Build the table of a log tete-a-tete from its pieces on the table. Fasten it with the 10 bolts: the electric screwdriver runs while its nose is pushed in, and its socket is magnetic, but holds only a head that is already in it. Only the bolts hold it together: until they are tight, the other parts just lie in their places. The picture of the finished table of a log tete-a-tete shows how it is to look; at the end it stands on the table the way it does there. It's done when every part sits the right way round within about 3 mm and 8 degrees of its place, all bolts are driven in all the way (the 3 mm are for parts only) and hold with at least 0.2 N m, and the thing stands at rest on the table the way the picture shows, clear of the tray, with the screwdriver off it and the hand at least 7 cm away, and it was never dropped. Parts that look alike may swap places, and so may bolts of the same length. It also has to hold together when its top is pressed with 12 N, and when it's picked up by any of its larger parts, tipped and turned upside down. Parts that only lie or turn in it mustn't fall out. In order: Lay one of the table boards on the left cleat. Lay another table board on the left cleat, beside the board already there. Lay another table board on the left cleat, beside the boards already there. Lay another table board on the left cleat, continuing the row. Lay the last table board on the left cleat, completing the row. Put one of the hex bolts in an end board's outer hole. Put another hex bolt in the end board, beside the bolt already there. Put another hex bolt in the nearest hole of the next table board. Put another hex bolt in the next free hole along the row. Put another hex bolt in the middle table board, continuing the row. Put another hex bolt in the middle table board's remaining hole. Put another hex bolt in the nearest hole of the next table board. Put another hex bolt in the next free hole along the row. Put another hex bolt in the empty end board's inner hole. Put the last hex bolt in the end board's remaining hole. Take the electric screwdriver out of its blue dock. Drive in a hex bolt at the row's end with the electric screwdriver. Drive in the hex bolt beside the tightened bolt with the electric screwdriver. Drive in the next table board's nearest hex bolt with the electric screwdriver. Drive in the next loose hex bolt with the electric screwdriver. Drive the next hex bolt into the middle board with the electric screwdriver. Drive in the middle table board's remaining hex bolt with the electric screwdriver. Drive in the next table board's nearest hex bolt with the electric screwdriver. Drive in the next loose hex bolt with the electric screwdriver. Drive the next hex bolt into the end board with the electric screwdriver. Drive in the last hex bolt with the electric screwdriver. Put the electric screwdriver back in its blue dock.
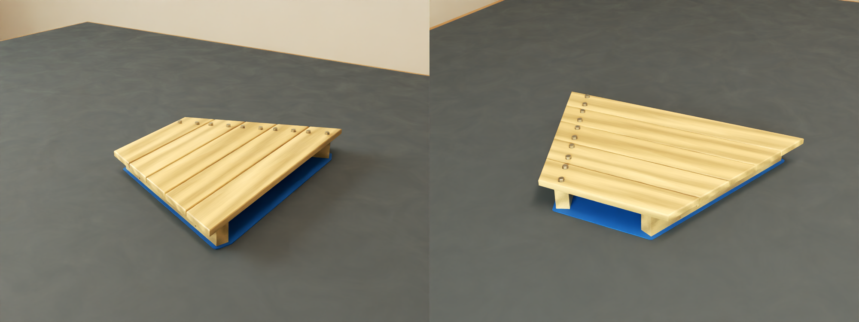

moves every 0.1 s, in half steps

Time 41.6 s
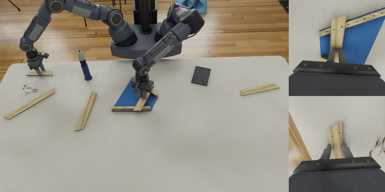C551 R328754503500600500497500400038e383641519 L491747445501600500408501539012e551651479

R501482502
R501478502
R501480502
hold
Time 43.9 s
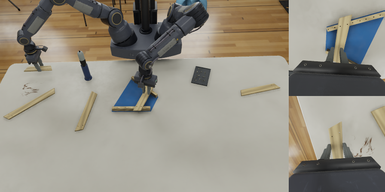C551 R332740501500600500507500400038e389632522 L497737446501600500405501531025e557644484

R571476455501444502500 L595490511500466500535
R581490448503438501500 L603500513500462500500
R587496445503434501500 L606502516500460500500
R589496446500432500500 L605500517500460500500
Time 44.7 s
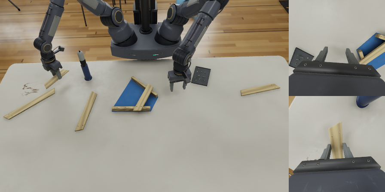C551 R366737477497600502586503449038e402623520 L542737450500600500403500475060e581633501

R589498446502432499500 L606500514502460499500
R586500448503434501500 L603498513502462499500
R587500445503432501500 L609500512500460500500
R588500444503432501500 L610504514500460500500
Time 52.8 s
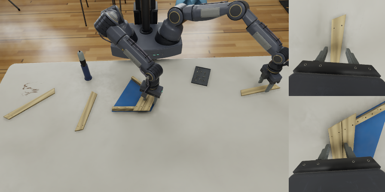C551 R500748438490599504408490538048e451651478 L662749463499600501522501403060e615659516

R502492499496502493500
R504484500491502482500
R503484501492502484500
R498490501497500490464
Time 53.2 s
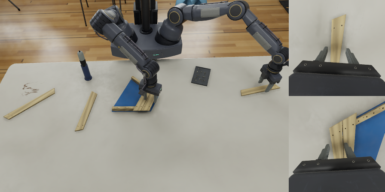C551 R501745438499600500408499539048e446648479 L662749463499600501522501403060e615659516

R499498503
R498500505500500500500
R500500509
R499500512
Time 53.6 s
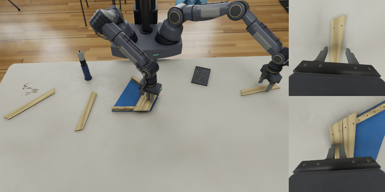C551 R501745439500600500408500539012e446648479 L663749463499600501522501403060e615659516

R497500513
R497500513
R498502510
R498504505
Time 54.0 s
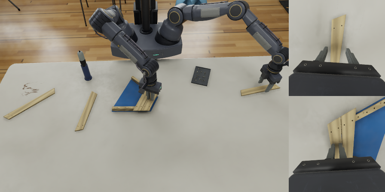C551 R501746441500600500408500539012e445647480 L663749463499600501522501403060e615659516

R498506501
R496506502
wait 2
R498502501
hold
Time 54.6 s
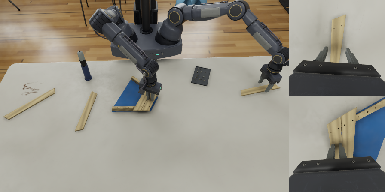C551 R501747441500600500408500539012e446648479 L662749463499600501522501403060e615659516

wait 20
L498500501
L499502503
L497506504
L497506504
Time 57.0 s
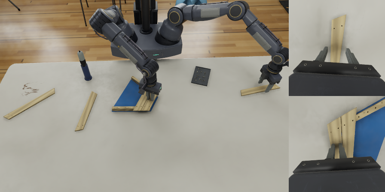C551 R501747441500600500408500539012e446648479 L663750463499600501522501403060e615660516

L496506504
L496506506
L498506505
L497506504
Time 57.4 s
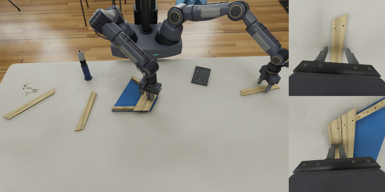C551 R501747441500600500408500539012e446648479 L662752463499600501522501403060e615660516

L496506502
L499508503
L499506503
L498504501
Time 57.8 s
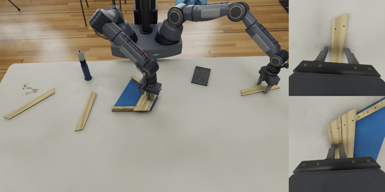C551 R501747441500600500408500539012e446648479 L662754464499600501522501403060e615661516

hold
L498500501
L498500501
L498502501
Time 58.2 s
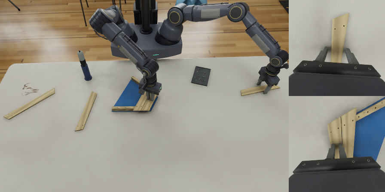C551 R501747441500600500408500539012e446648479 L662755463499600501522501403060e615662516

L498502501
R498498501 L498498501
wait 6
L499496503
L499494503499500498474
L499492503
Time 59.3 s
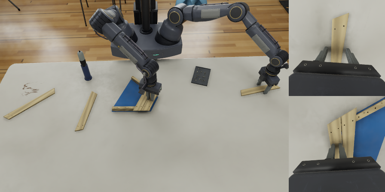C551 R501747441500600500408500539012e446648479 L662755463500600500522500403060e615661516

hold
hold
hold
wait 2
L498494501500500500494
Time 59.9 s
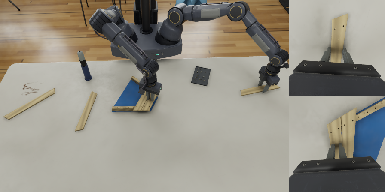C551 R501747441500600500408500539012e446648479 L662754464500600500522500403038e615661516

L496488502
L496480502
L496476502
L498480501
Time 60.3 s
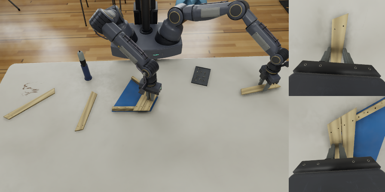C551 R501747441500600500408500539012e446648479 L662751464500600501522500403038e615659517

hold
hold
hold
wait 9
R499496503 L499494503
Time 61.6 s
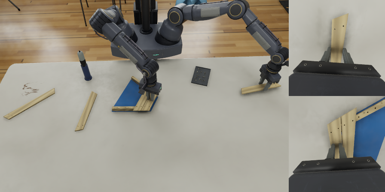C551 R501747441500600500408500539012e446648479 L662750463500600501522501403038e615658517

R499492503 L497486504
R497484504 L497472504
R497476504 L498454501
R499474503 L498442501
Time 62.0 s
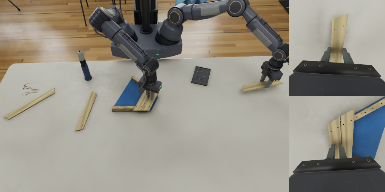C551 R501743441500600500408500539012e445646480 L662743464500600500522500403038e614655518

R498478501 L496438502
R498486501 L497444504
R498492501 L496458502
L498476501
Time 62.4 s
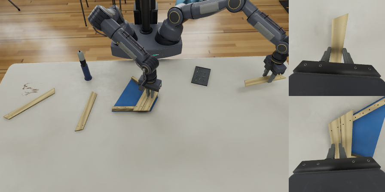C551 R501741441500600500408500539012e445644481 L662734464500600500522500403038e612650519

L498488501
hold
hold
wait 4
B500499500
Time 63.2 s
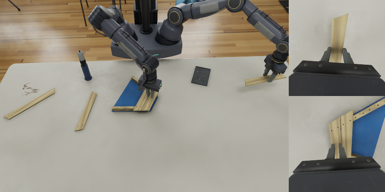C551 R501741441500600500408500539012e445644481 L662733464500600501522501403038e612650519

B500490500
B500476500
B500461501
B500450501
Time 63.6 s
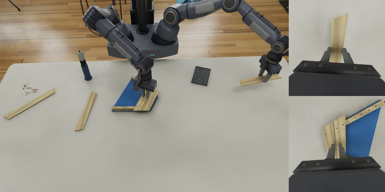C551 R492741441500600500408500539012e435644481 L653733464500600501522501403038e602649519

B500445500
B500444500
B501450501
B501458501
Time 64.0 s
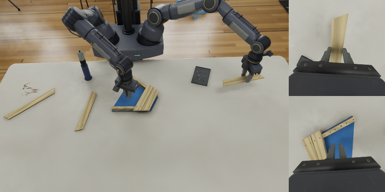C551 R469741440500600500408500539012e412644480 L630733464500600501523501403038e579650519

B500474500
B500488500
hold
hold
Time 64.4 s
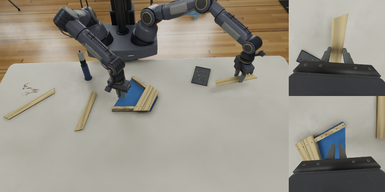C551 R462741440500600500408500539012e405644480 L623733463500600501523500403038e572650519

hold
hold
hold
hold
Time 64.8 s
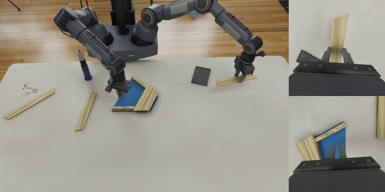C551 R462741440500600500408500539012e405644480 L623733463500600501523501403038e572650519

hold
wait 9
R499492503 L492498502500502500500
R497482504 L482498500500506500500
R493470499500500500540 L465498497499514498500
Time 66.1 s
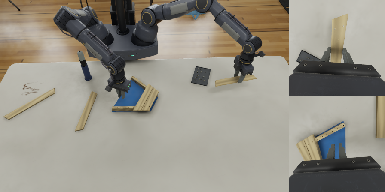C551 R462739440500600500408500539012e405644481 L621733463500600501521501402038e572649519

R483460493500498500540 L444498495499524498500
R464464487500496500540 L424498491499534498500
R442476478500492500540 L405500485500540500500
R423496472500490500540 L401502485500544500500
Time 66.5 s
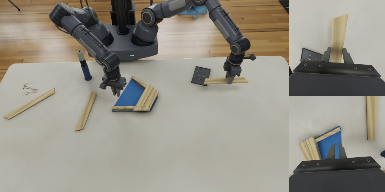C551 R455733437500600500407500536012e400641483 L606733461501600500497500400038e567640521

R411508466500488500540 L399502486499544498500
R404516465500488500540 L400500488499544498500
R400518465500488500540 L400500488501544497500
R401518463500488500536 L402500487501544497500
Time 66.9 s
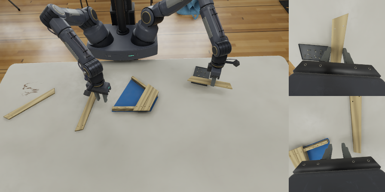C551 R438735431500600500404500528031e388643483 L588734459502600499469500405038e562633522

R402520460500486500500 L397500487500546500500
R412524464500488500500 L397500487500546500500
R426530472500490500500 L397502487501544497500
R449538483498494501500 L398502489501544497500
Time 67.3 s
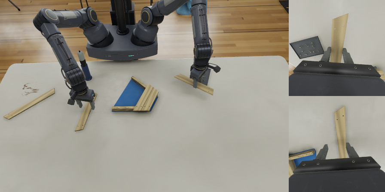C551 R416741423500600501402500518059e379648483 L563735456504600499436502423038e557630520

R469544491498496501500 L394504486501546497500
R486540498 L395504488502544499500
R494528501 L398502489502544499500
R496514502 L398502489502544499500
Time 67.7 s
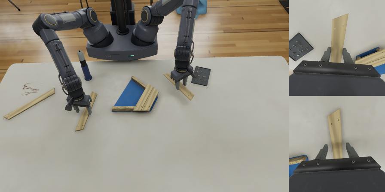C551 R412749421499600500401499517059e377653481 L541736453505600498414503449038e552629515

R499504503 L399502486501544497500
L398502484501546497500
L400500483501544497500
L401500485501544497500
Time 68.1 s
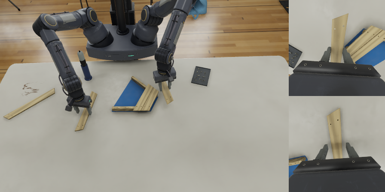C551 R412750421499600500401499517059e377653481 L519737450507600497402506481038e546631506

L400500488502544499500
L399500490502544499500
L396500490501544497500e460526451
L402504487503544496500
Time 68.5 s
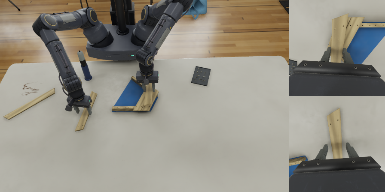C551 R412750421499600500401499517059e377653481 L497737447507600496401508514038e538634497

L413510488503538496500
L430516490502530499500
L452522493500522500500
L471524496500514500500
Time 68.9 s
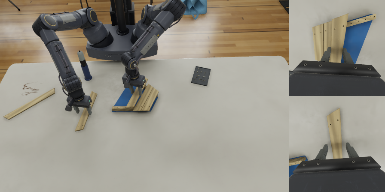C551 R412750421500600500401500517059e377653481 L482740446508600497407509535038e529640489

L489520501
L499510503
L502504504
hold
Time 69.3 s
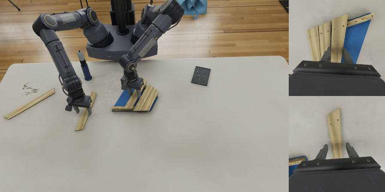C551 R412750421500600500401500517059e377653481 L480744445508600496408509539038e528642487

hold
hold
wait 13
L502502504
L504504503
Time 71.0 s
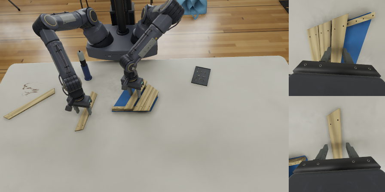C551 R412750421500600500401500517059e377653481 L480744445508600496408509539038e528642487

L505506502
L503508501
L501508502
L501506502
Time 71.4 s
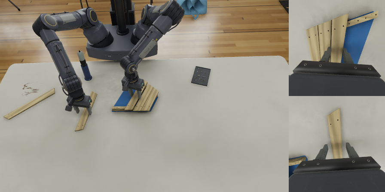C551 R412750421500600500401500517059e377653481 L481746445508600496408509539038e528643487

L501506502
L501506502
hold
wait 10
L503498501
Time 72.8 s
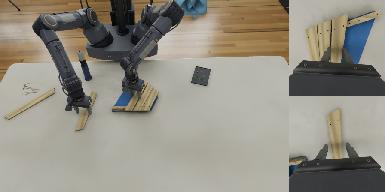C551 R412750421500600500401500517059e377653481 L481747445508600496408509539038e528643486

hold
hold
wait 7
L501500502500500500514
L501500502500500500510
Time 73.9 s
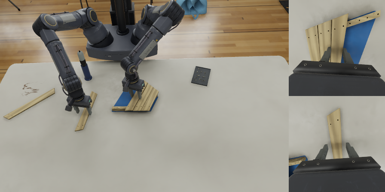C551 R412750421500600500401500517059e377653481 L481747445508600496408509539038e528643486

hold
hold
L501496502
L497490504504500509500
